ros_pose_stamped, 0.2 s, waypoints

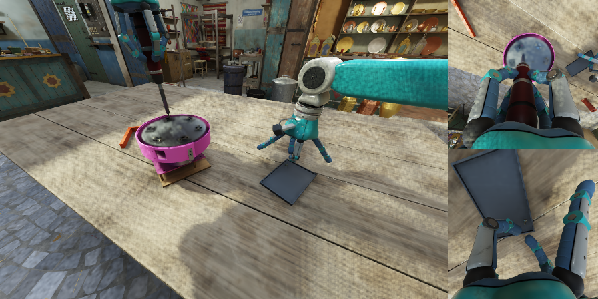R 525 -139 46, -1 3 -100, 99 -17 -1, 12, tips 0 -13 111, 92 0 112, 0 13 111, -96 0 109. L 538 225 291, 0 -5 -100, 79 -61 3, 23, tips 0 18 122, 19 0 122, 0 -18 122, -16 0 122. Base. Head 7 37. Camera 163 11 323, 80 10 -60, 13 -99 0
right_pose: {position: {x: 0.5253, y: -0.1393, z: 0.0459}, orientation: {x: -0.764, y: -0.644, z: -0.007, w: 0.015}}
right_gripper: {position: 0.0118}
right_thumb: {thumb_x: 0.0000, thumb_y: -0.0127, thumb_z: 0.1113}
right_index: {index_x: 0.0920, index_y: 0.0000, index_z: 0.1122}
right_middle: {middle_x: 0.0000, middle_y: 0.0125, middle_z: 0.1113}
right_ring: {ring_x: -0.0959, ring_y: 0.0000, ring_z: 0.1088}
left_pose: {position: {x: 0.5380, y: 0.2255, z: 0.2909}, orientation: {x: 0.897, y: 0.441, z: -0.010, w: 0.024}}
left_gripper: {position: 0.0227}
left_thumb: {thumb_x: 0.0000, thumb_y: 0.0184, thumb_z: 0.1220}
left_index: {index_x: 0.0194, index_y: 0.0000, index_z: 0.1224}
left_middle: {middle_x: 0.0000, middle_y: -0.0177, middle_z: 0.1220}
left_ring: {ring_x: -0.0160, ring_y: 0.0000, ring_z: 0.1223}
base: {forward: 0.0000, left: 0.0000, turn_left: 0.000}
head: {pan: 0.126, tilt: 0.640}

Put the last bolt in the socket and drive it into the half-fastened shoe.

right_pose: {position: {x: 0.5303, y: -0.1392, z: 0.0382}, orientation: {x: -0.766, y: -0.643, z: 0.001, w: 0.000}}
right_gripper: {position: 0.0120}
right_thumb: {thumb_x: 0.0000, thumb_y: -0.0128, thumb_z: 0.1112}
right_index: {index_x: 0.0959, index_y: 0.0000, index_z: 0.1083}
right_middle: {middle_x: 0.0000, middle_y: 0.0121, middle_z: 0.1113}
right_ring: {ring_x: -0.0962, ring_y: 0.0000, ring_z: 0.1086}
left_pose: {position: {x: 0.5489, y: 0.2373, z: 0.2892}, orientation: {x: 0.897, y: 0.441, z: 0.001, w: 0.004}}
left_gripper: {position: 0.0077}
left_thumb: {thumb_x: 0.0010, thumb_y: -0.0064, thumb_z: 0.1060}
left_index: {index_x: -0.0166, index_y: 0.0030, index_z: 0.0954}
left_middle: {middle_x: 0.0050, middle_y: 0.0143, middle_z: 0.0999}
left_ring: {ring_x: 0.0150, ring_y: 0.0030, ring_z: 0.1002}
base: {forward: -0.0001, left: 0.0000, turn_left: 0.000}
head: {pan: 0.124, tilt: 0.640}
